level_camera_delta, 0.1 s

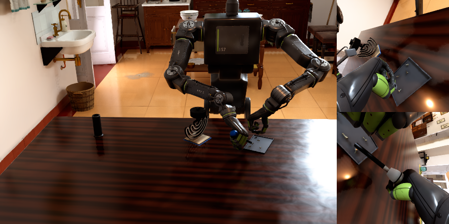R 244 776 1350, -32 87 -38, 85 9 -52, 0, tips 35 63 103, 20 37 69, 6 35 69, -9 31 66, -21 30 63. L 369 778 1487, -2 98 -19, 79 -10 -60, 0, tips 17 -42 106, 19 -50 107, 7 -44 66, -10 -40 59, -21 -40 53. Base. Camera 828, -1 40 92, 100 4 0

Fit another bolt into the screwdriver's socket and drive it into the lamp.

R502502501500500500500t499502499i501508487m501509487r499509487l500509484 L498503500500500500500t504479484i505519484m500500498r500499499l500499499 B500500500
